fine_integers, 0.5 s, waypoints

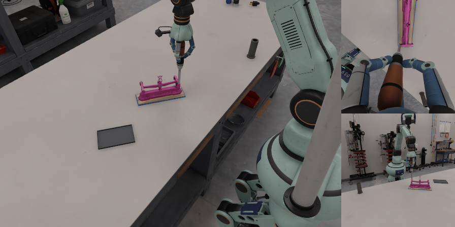R 504 -78 228, -1 5 -100, 37 -93 -5, 22, tips 0 -22 144, 9 13 141, -15 12 142. Base. Camera -14 659 836, 42 -54 -73, -79 -61 -1
50421,-7814,22765,-30378,-5912,-49,2235,0,-2242,14417,926,1262,14109,-1533,1198,14208,0,0,0

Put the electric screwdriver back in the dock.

50386,-7798,22942,-30360,-5899,-59,777,100,-38,13215,-1114,189,12709,1085,-939,12044,15,-2,2
